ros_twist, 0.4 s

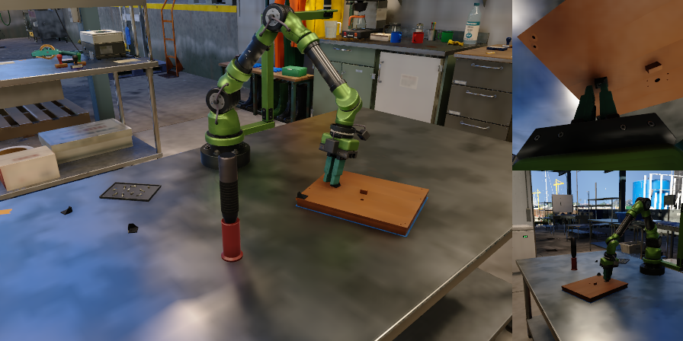R 403 81 46, 1 -24 -97, 100 5 0, 14. Camera 1079 -730 534, -71 57 -40, 63 78 -2

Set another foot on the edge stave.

twist: {linear: {x: 0.000, y: 0.000, z: 0.000}, angular: {x: 0.00, y: 0.00, z: 0.00}}
gripper: {position: 0.000}
